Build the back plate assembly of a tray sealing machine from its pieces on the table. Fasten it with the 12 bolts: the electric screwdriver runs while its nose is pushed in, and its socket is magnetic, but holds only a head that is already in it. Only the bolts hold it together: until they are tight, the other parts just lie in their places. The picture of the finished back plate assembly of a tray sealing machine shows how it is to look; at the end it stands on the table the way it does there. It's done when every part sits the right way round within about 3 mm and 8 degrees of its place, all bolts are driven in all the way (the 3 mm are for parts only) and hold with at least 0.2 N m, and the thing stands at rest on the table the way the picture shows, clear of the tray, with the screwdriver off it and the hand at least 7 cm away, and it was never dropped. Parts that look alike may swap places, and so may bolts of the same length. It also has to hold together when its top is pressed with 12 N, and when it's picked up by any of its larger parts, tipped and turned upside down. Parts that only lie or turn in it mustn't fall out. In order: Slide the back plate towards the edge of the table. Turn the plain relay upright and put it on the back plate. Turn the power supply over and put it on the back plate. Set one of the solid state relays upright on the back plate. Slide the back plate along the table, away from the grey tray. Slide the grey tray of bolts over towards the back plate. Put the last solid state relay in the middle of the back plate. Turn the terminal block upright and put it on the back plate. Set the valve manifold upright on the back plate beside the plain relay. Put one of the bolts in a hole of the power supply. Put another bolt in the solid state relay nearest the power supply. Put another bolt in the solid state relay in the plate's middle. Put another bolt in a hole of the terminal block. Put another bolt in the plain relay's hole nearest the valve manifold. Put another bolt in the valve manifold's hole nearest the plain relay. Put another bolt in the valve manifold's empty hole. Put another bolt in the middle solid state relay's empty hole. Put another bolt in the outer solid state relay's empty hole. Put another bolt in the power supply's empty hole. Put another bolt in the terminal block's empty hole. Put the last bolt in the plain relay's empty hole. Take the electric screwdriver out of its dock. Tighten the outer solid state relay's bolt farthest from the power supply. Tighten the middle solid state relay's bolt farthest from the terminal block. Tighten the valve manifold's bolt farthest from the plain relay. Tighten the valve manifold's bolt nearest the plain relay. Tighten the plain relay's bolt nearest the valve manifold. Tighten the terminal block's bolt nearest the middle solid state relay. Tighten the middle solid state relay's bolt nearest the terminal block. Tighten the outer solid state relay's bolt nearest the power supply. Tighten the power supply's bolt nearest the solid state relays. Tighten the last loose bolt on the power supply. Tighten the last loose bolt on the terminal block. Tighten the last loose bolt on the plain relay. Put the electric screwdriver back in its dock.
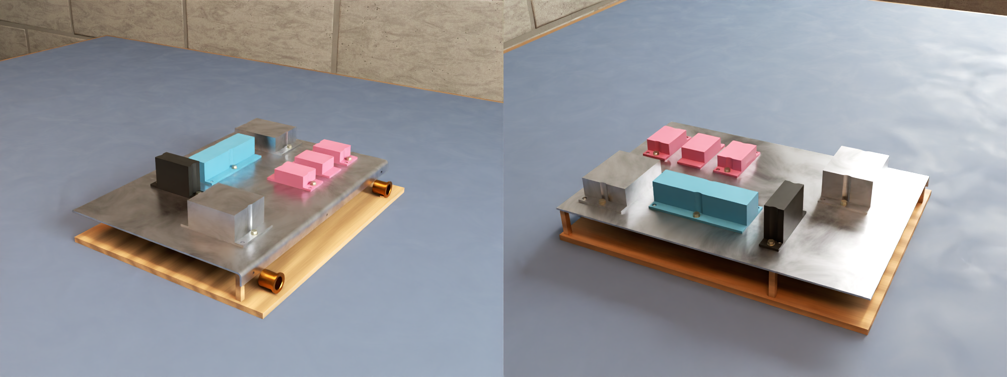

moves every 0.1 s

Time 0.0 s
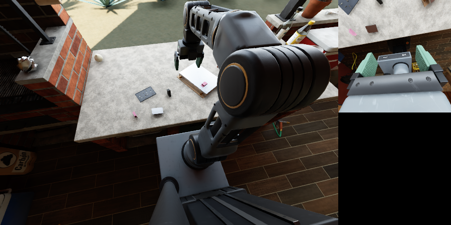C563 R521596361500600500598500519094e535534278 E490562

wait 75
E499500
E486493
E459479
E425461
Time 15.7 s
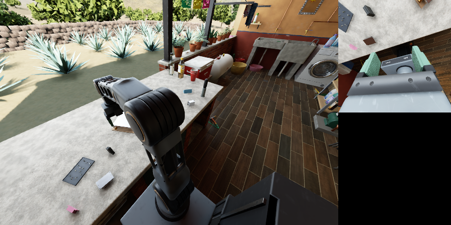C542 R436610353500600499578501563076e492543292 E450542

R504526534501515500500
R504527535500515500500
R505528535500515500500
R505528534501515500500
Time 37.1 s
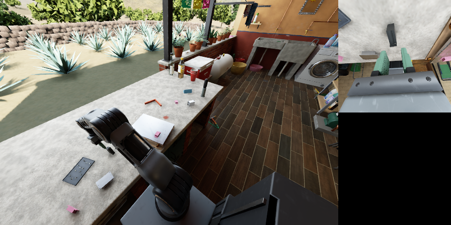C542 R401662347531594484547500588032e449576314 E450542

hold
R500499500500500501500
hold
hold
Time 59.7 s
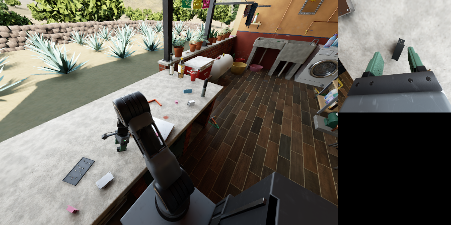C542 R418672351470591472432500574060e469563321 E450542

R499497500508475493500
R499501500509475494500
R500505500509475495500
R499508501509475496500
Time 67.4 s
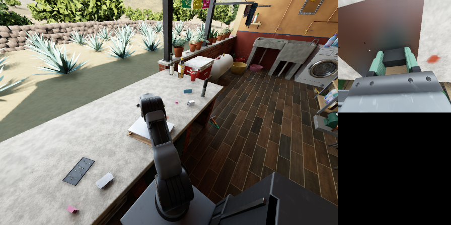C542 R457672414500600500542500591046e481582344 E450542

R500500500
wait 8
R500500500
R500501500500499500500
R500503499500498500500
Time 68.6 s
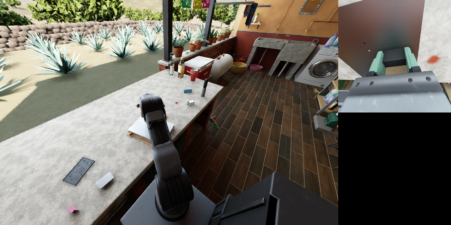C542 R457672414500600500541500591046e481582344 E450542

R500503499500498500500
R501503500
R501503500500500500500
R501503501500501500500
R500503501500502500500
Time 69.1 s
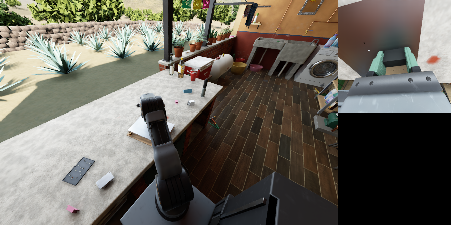C542 R457672414499600500542500591046e481582344 E450542

R500503501500503500500
hold
R499503500500502500500
R499503500500501500500
R500503500500499500500
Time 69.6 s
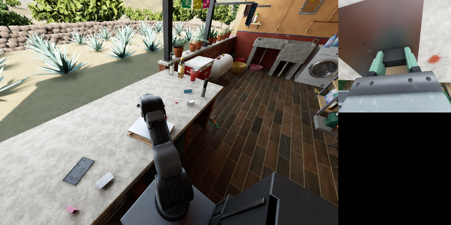C542 R456672414500600500543500590046e481582344 E450542

hold
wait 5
R500503500500500500515
R500503500500500500514
hold
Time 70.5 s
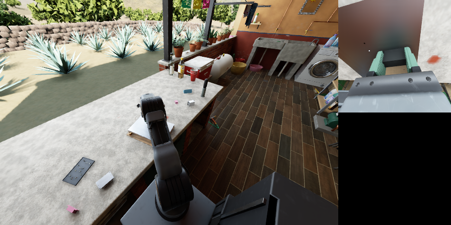C542 R457672414499600500542500591048e481582344 E450542

hold
hold
hold
R500500500500500500516
R500498500
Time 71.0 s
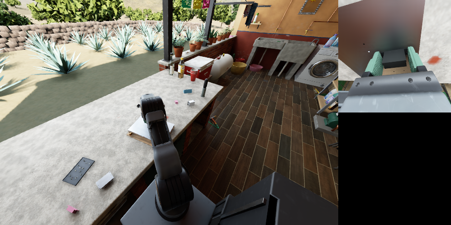C542 R457673414499600500542500591060e481582344 E450542

R500495500
R500491500
R500488500
R500487500
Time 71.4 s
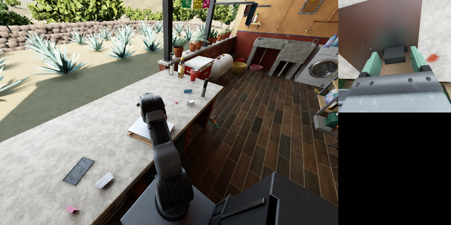C542 R457670414499600500542500591075e482580343 E450542

R500487500
R500490500
R500494500
R500497500
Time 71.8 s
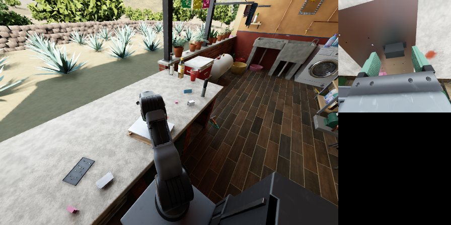C542 R457666414499600500542500591076e482578342 E450542

hold
hold
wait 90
R500498500
R499495499
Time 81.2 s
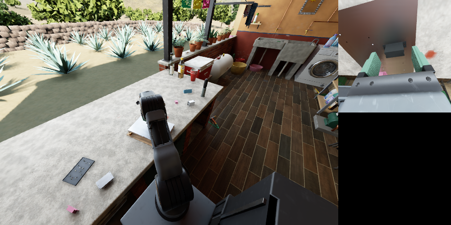C542 R457665414499600500542500591076e482578342 E450542

R497492494500500498500
R495491487499501497518
R491491478497502495500
R488493470496502493500
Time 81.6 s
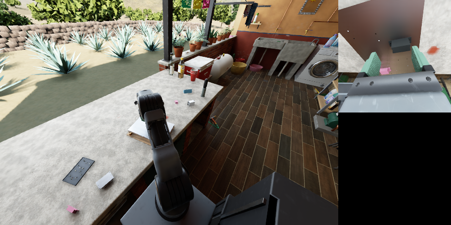C542 R455662410503600499543500590076e481574339 E450542

R484496464496503492500
R483498460496503492500
R484498458495503491500
R484498458494504491500
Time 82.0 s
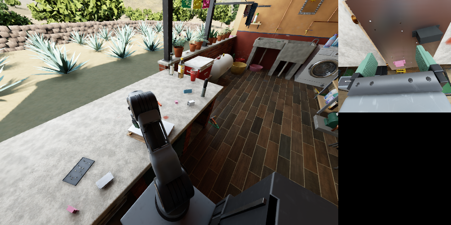C542 R448660392516598492547499588094e475568331 E450542

R484498459494504491500
R483498459494503492500
R483498459494503492500
R484499460494504491500
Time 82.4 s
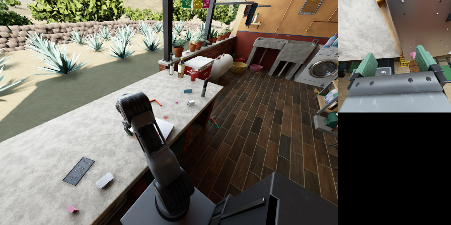C542 R441659374528594483552500585094e469566325 E450542

R484500460494504491500
R484501459494503492500
R484502459494503492500
R484504460494504492500
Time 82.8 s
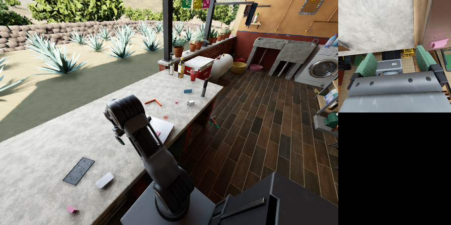C542 R434659356539588474556499583094e463566320 E450542

R483506460494504492500
R483506460494503493500
R483506459493503493500
R483506459493504492500
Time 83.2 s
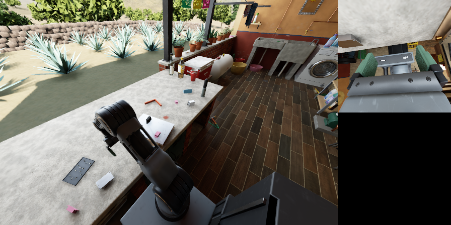C542 R428661340547581466560500580094e456569316 E450542

R482506460493504492500
R483507460493503493500
R483507460494503493500
R483507460494504493500
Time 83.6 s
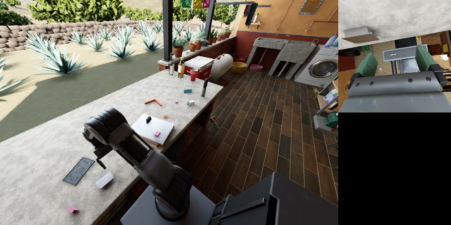C542 R419665320555570455564499577094e448575311 E450542

R484507461493504494500
R485508464493504494500
R488509472495503495500
R491509480496502497500
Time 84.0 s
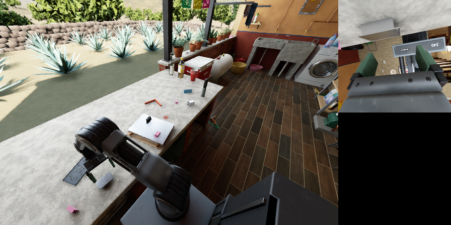C542 R413668305559561446568499573094e441581307 E450542

R495507489
R498505496499501499500
hold
R500501500500500500500
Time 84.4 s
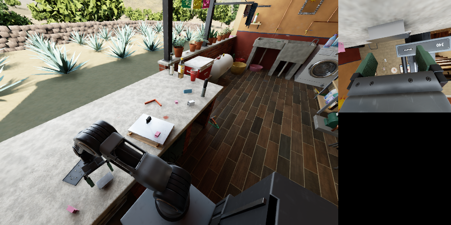C542 R412670302559558444569500572094e440584306 E450542

hold
hold
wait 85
R500502499
R500505499500499500500
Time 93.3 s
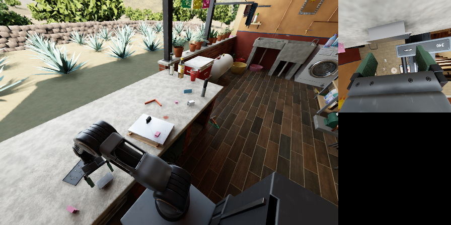C542 R412671302559559444569500573094e439584306 E450542

R500510498500498500500
R500515498
R500517498
R500517499
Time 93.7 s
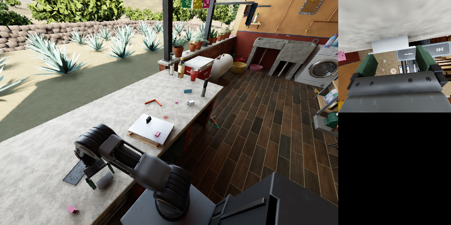C542 R412677301560558445568500574094e438588306 E450542

R500512499500499500500
R500508500
hold
R500501500500500500460
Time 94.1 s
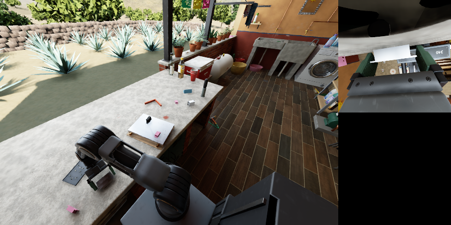C542 R412680301560558446567500574094e436591306 E450542

R500500500500500500460
R500500500500500500460
hold
R500500500500500500460
R500500500500500500460
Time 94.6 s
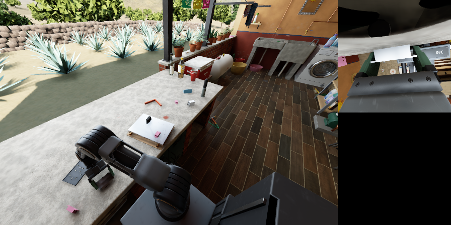C542 R412680301560558446567500574082e436591306 E450542

R500499500500500500490
R500497500500500500490
R500494500500501501490
R500490501501502502500
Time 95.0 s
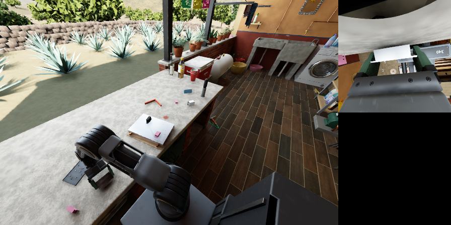C542 R412679301559559445568500574082e437589306 E450542

R499487503503503503500
R498488504507507506500
R497491505511510510500
R497495507514513512500
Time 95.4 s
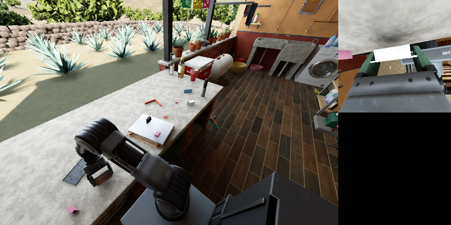C542 R411675302548569447574500567082e442580305 E450542

R496498509517515513500
R495500509519516513500
R494501509520516512500
R494501509520516510500
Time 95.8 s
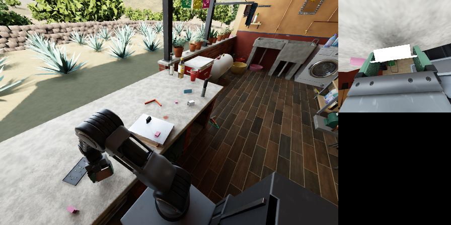C542 R408675306519591463589499545082e450568303 E450542

R494500510520516509500
R494500510521516508500
R495501510522516507500
R495502510522516505500
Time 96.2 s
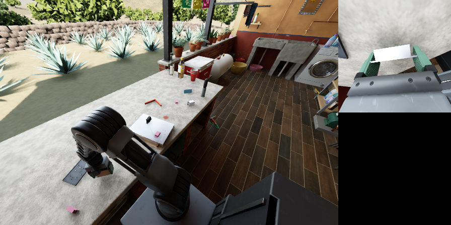C542 R406676311502600491598499521082e455561298 E450542

R494503510522516503500
R494503510522516502500
R494503510522515501500
R495503511522515499500
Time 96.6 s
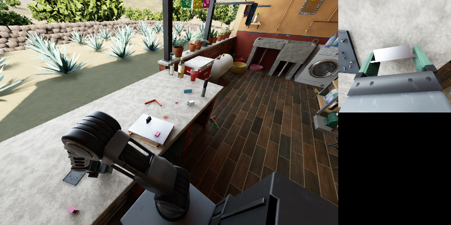C542 R404678315501597523600499498082e453561292 E450542

R495504512523516498500
R494504512523515498500
R495504512521514497500
R497504510516511496500
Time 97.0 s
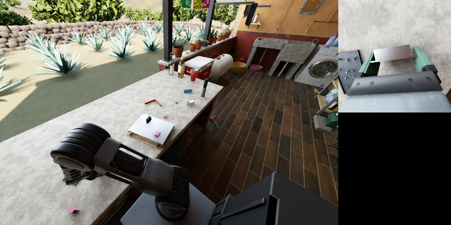C542 R401679320513586550597500476082e446568288 E450542

R498505506511507497500
R499505503506504498500
R500504502503502499500
hold
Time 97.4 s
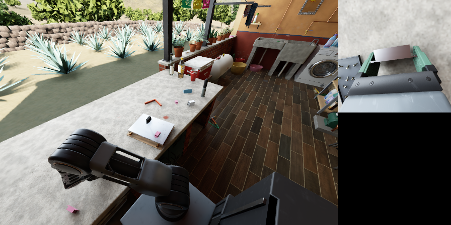C542 R401681321518581556595500470082e442572287 E450542

hold
R500500500
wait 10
R500500500500500500514
hold
hold
hold
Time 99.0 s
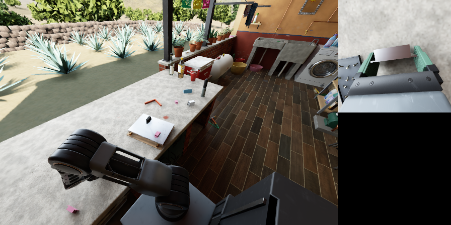C542 R401681321517581556595500470090e442572287 E450542

hold
hold
R500500500499500500500
R500499501498500500500
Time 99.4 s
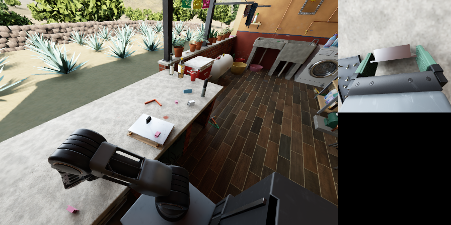C542 R401681321517581555595500470094e442572287 E450542

R501498501495500501500
R501497501490500503500
R501497502484500505500
R501498503479500507500
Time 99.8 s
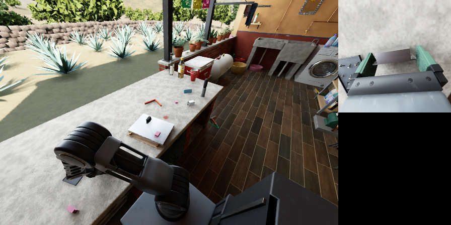C542 R401680322514589543596499470094e445569290 E450542

R501498503475500508500
R501498502474500508500
R501499502474500508500
R501500503473500508500
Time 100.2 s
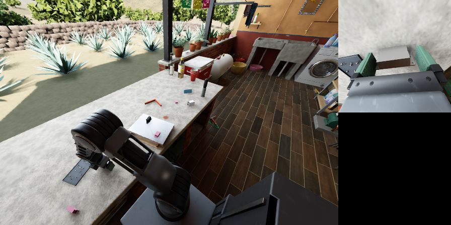C542 R402680323502600502596499470094e451565300 E450542

R500499503473500509500
R500499502473500509500
R500500501473500508500
R500500501473500509500
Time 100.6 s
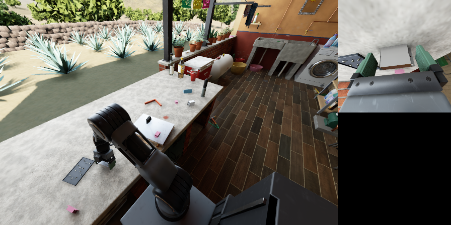C542 R402679324489592463596499470094e453568311 E450542

R501500501473500509500
R500500501473500509500
R500500501475500508500
R500501501479500507500
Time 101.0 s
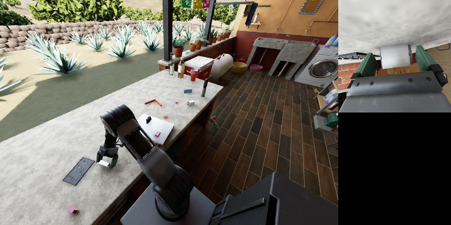C542 R402679324479570431596500470094e453578322 E450542

R500502501484500505500
R500503500490500503500
R500502499494500502500
hold
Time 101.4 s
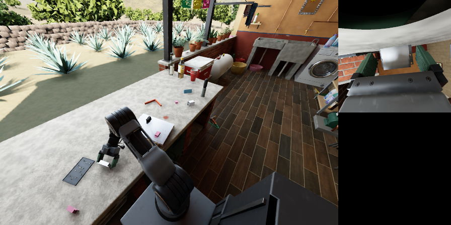C542 R401680324476559423596500471094e452585327 E450542

hold
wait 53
R500500500500500500460
R500500500500500500460
R500500500500500500460
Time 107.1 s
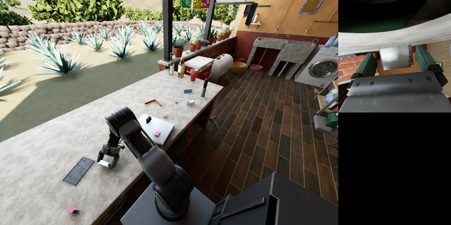C542 R402680324476558422596500471092e452585327 E450542

R500500500500500500460
R500500500500500500460
R500500500500500500460
R500500500500500500460
